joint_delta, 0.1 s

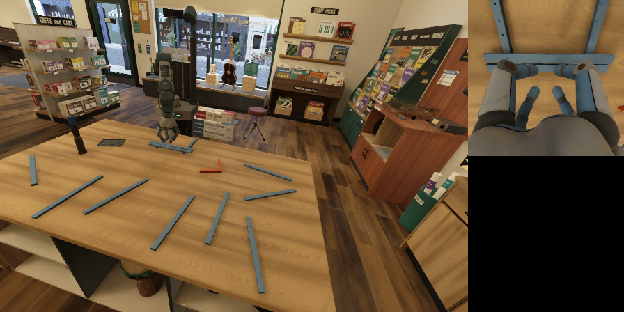R joints -12 -11 27 110 1 44 -17, 565 172 88, 0 -2 -100, 78 62 -2, 46, tips 0 -33 157, 32 0 158, 0 32 157, -32 0 157. Torso joints 563. Base. Camera 1686 661 695, -86 -4 -51, -10 99 10

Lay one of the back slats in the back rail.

R507507497469490529493499t500501500i500500500m500500500r500500500
